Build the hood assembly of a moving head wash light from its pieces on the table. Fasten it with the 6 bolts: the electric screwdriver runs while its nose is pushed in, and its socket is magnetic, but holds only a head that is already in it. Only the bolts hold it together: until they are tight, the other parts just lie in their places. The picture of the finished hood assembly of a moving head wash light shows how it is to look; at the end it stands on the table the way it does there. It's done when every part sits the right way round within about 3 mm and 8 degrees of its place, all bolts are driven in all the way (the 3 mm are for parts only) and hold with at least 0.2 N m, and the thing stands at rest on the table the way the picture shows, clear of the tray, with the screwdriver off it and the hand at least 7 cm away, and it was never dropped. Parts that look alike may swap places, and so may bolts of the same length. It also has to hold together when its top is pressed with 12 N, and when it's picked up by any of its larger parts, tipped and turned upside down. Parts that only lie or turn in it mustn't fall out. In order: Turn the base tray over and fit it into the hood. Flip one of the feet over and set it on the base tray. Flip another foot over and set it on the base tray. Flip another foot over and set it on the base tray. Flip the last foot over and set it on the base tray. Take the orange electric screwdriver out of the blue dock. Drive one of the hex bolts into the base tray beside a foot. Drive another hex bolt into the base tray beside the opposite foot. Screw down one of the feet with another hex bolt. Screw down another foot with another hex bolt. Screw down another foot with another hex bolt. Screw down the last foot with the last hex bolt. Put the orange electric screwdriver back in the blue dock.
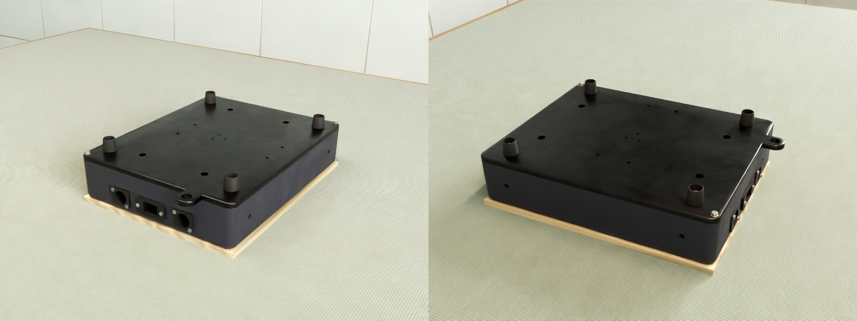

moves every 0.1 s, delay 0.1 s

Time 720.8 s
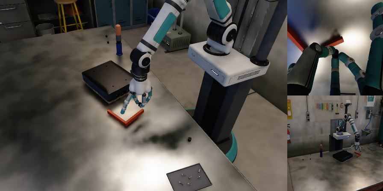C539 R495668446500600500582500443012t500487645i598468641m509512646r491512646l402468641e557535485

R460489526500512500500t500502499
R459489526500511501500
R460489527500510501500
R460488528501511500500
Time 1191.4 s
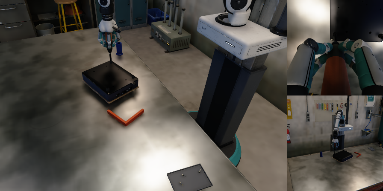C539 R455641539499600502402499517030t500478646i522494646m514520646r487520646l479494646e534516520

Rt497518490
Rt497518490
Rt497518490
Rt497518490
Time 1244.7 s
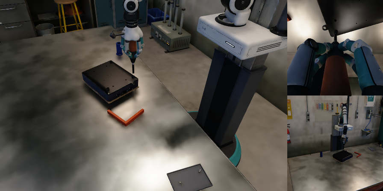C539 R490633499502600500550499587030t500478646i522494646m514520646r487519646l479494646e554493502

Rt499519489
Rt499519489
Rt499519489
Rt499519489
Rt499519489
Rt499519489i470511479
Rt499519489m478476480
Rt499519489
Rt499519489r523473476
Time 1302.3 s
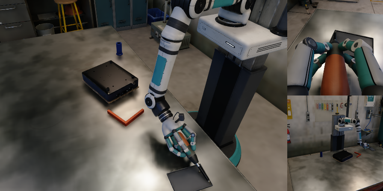C539 R547674378551542425432573494029t500477645i522493646m513519646r487518646l478493646e540552447

R502498498502501497500t502523486
R502498499506504492500t502523486
R501498500512509484500t502523486
R501499500516512478500t502523486
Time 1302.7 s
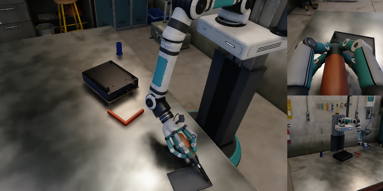C539 R548674377551542425439579502029t500477645i522494646m513519646r487518646l478494646e541551446

R501499500517513475500t502523486
R501499501513511480500t502523486
R501498500507505490500t502522486
R501498500499498503500t502522486
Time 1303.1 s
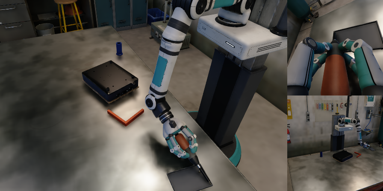C539 R548674376552542425466590526029t500477645i522494646m513519646r487519646l478494646e541552446

R501499500490492515500t502522487
R501499501485488523500t502522487
R501499501483486525500t502522487
R501498500482486526500t502522486l529511480
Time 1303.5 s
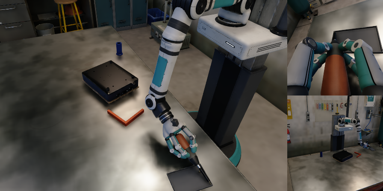C539 R548674376551542425445583509029t500477645i522494646m513519646r487519646l477494646e541552446

R501499500482486526500t502522486m483474480
R502499500483486525500t502522487
R502499501483486525500t501522487
R502499501485487523500t501522487
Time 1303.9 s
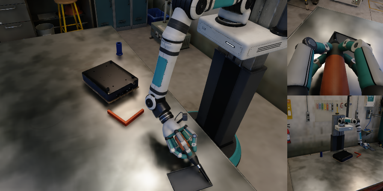C539 R548674376552541425421557477029t500477645i522494646m512519646r486518646l477494646e541552446

R502499500487490519500t501522487
R501498501491493513500t501522487
R500497502t501522487r520472477
R499495503500499501500t501523486
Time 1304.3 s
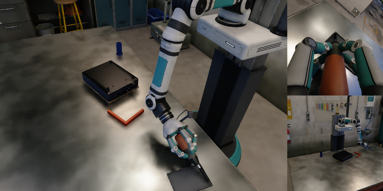C539 R548674376551541424415532459029t500477645i522494646m512519646r486518646l477494646e541552446

R498494505503502497500t501523486
R496493507507505491500t501523486
R495493507510508485500t501523486
R494494507513510481500t501522486
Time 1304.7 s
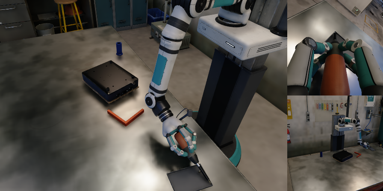C539 R546672378551542425416542466029t500477645i522494646m513519646r487518646l477494646e540550448

R494494507514510480500t501522486
R495494508513510481500t501522486
R496495507510509484500t501522486
R497497505507506489500t501522486
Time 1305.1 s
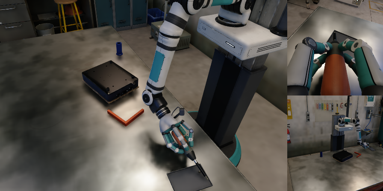C539 R544671380552542425426566486029t500477645i522493646m513518646r487519646l477494646e539548450

Rt501522486
Rt501522486
Rt501522486
Rt501522486
Rt501522487
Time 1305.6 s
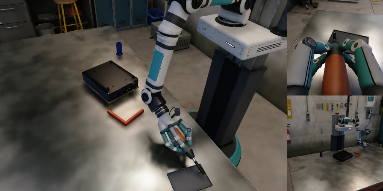C539 R543670381552542425432573494029t500477645i522493646m513519646r487519646l477494646e538548450

Rt501522487
Rt501522487l530510480
Rt501522487
Rt501522487
Rt501522487
Rt501522487
Rt501522487r519471476
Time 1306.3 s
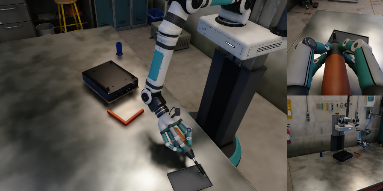C539 R543670381552542425432573494029t500477645i522493646m513518646r487519646l478494646e538548450

Rt501522487
Rt501522487
Rt501522487
Rt501522487
Rt501522487
Rt501522487
Rt501522487
Rt501522487
Rt501522487
Rt501522487
Rt501522487l530509480
Rt501522487
Rt501522487
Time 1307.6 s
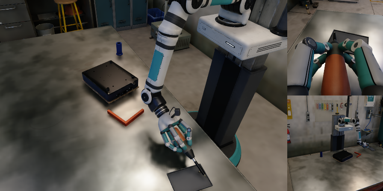C539 R543670381552542425432573494029t500477645i522493646m513518646r487518646l478494646e538548450

Rt501522487l530510480
Rt501522487
Rt501522487
Rt501522487
Rt502522487
Rt502522487
Rt502522487
Rt502522487m482475480
Rt502522487i475507485
Rt502522487
Rt502522487
Rt502522487
Rt502522487
Rt502522487
Rt502522487
Rt502522487
Rt502522487
Rt502522487
Rt502522487
Rt502522487
Rt502522487
Rt502522487
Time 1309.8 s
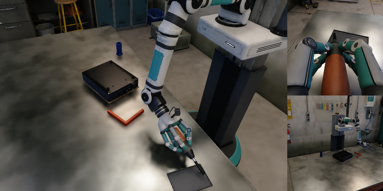C539 R543670381552542425432573494029t500477645i522494646m513519646r487518646l478494646e538548450

Rt502522487
Rt502522487
R500497502t502522487
R500492502500500501500t502522487
R499485503501500502500t502522487
R497473505502499503500t502522487r519471476
R493461508503499505500t502522487
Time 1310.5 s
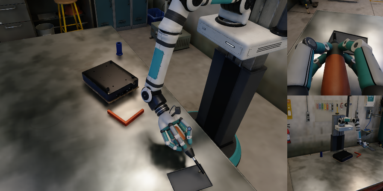C539 R543668382551543426431572495029t500477645i522494646m513519646r487518646l478494646e539545451

R486455515503498507500t502522487
R480456522504497509500t502522487
R474464529505497509500t502522487
R470472535505497509500t501522488
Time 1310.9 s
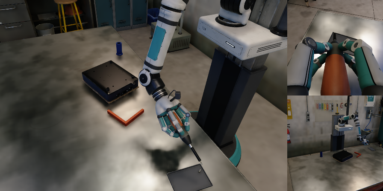C539 R537652387548552429424565496029t500477645i522494646m513519646r487518646l478494646e542526457

R468481539505497508500t501522488
R467486539505496508500t501522487
R466489539505496509500t502522487
R464489539505497509500t501522487
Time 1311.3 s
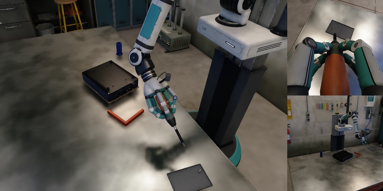C539 R522643405543564436416554497029t500476645i522493646m513518646r487518646l477494646e541515471

R465489539505497508500t501522487
R466489540506496508500t501522487
R466490540506496508500t501522487m483475481
R465490539506496508500t501522487
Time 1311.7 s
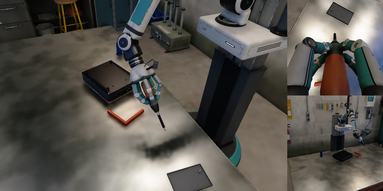C539 R507639421538573443410544496029t500476645i522493646m513518646r487518646l477494646e540511480

R465491539506495508500t501522487
R464490539506495509500t501522487
R464490540506496509500t501522487
R464490540506496508500t501522487l530509480
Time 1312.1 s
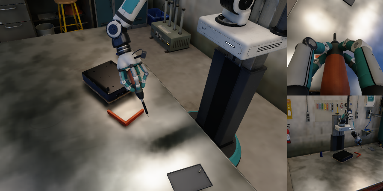C539 R494636435533581451406535494029t500476645i522493646m513518646r487518646l477494646e539510485

R464491539506495508500t501522487
R464492537506495508500t501522487
R464492536506495508500t501522487
R465493537507495508500t501522487
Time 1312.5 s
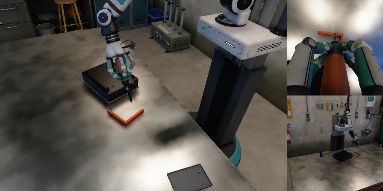C539 R478633452526588460403524490029t500476645i522493646m513518646r487518646l477494646e537511491

R466493539507495508500t501522487
R465493540507495507500t501522487
R464494539507495507500t501522487
R463495539507495507500t501522487
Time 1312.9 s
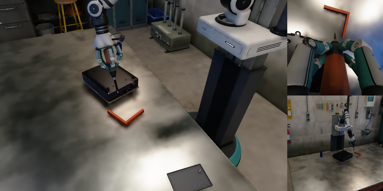C539 R463631468519594470402515485029t500476645i522493646m513518646r487518646l477494646e534514496

R463496538507495508500t501522487
R464495538508494508500t501522487
R464495538508494507500t501522487l530508480
R464495539508494507500t501522487
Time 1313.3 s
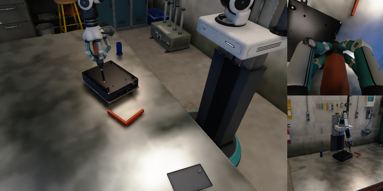C539 R446630485511598481403507478029t500476645i522493646m513518646r487518646l478494646e530520501

R465497538508495507500t501522487
R466497536507495506500t501522487
R469500534507495506500t501522487
R473502531507495506500t501523487
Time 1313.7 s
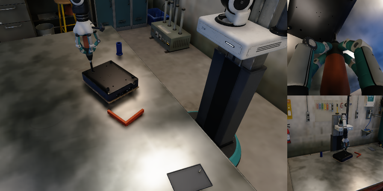C539 R431629501503600493404501471029t500476645i522493646m513518646r487518646l478494646e525531505

R483506520505497504500t501523487
R493508509t501523487r519472476
R499506502t501523486
Rt501523486
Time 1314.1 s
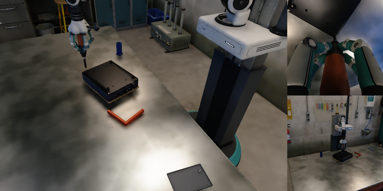C539 R422632510498600499406498466029t500476645i522493646m513518646r487518646l478494646e521540507

Rt501523486
Rt501523486
Rt501523486
Rt501523486m482476481l530508480
Rt501523486
Rt501523486i474507484
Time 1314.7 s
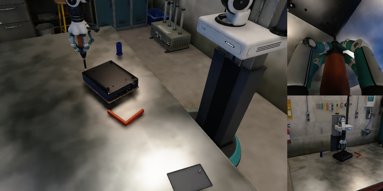C539 R422632510498600500406498466029t500476645i522493646m513518646r487518645l478493646e521541507

Rt501523486
Rt501523486
Rt501523486
Rt501523486r519473477
Rt501523486
Rt501523486l530507480
Rt501523486
Rt501523486
Rt501523486m483476482
Rt501523486
Rt501523486
Rt501523486
Rt501523486
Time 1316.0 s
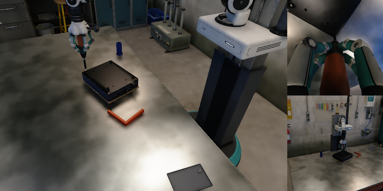C539 R422632510498600500406498466029t500476645i522493646m513518646r487518645l478493646e521541507

Rt501523486
Rt501523486
Rt501523486
Rt501523486
Rt501523486
Rt501523486
Rt501524486
Rt501524486
Rt501524486
Rt501524486
Rt501524486
Rt501524486
Rt501524486r519473478
Rt501524486
Rt501524486
Rt501524486
Rt501524486
Rt501524486
Rt501524486
Rt501524486
Rt501524485r519474478
Rt501524485l530506480
